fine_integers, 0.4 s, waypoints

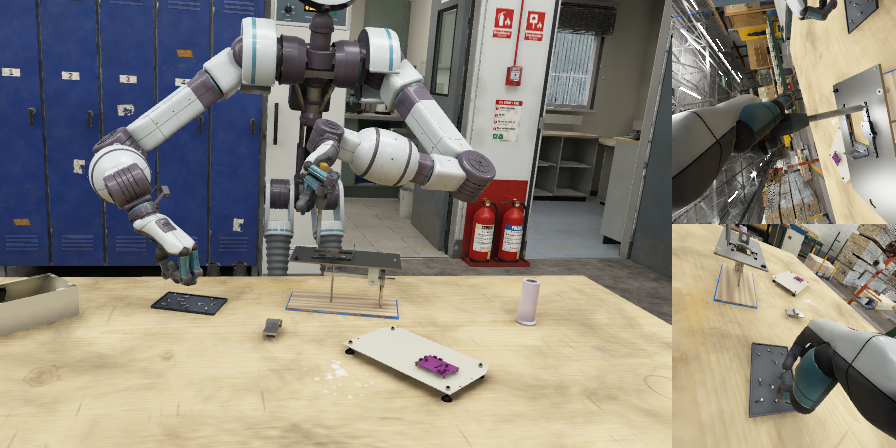R 631 -384 48, -8 9 -99, 71 70 0, 0, tips 24 46 133, 27 71 135, 9 54 93. L 646 -26 269, 77 48 -42, -56 83 -8, 0, tips 84 -118 98, 31 -46 94, 8 -44 72. Base. Camera 1966 -312 532, -95 20 -24, 19 98 6
63079,-38404,4795,-11704,-27953,-779,0,2432,4614,13308,2702,7134,13511,885,5403,9300,64633,-2566,26897,-6383,19085,2950,0,8424,-11803,9777,3126,-4626,9409,785,-4447,7175,0,0,0

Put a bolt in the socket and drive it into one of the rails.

63040,-38405,4753,-11702,-27949,-776,0,2355,4610,13314,2684,7058,13501,883,5411,9239,65558,-2796,26998,-6404,19115,2945,0,8349,-11804,9836,3134,-4722,8861,739,-4853,6849,4,2,1
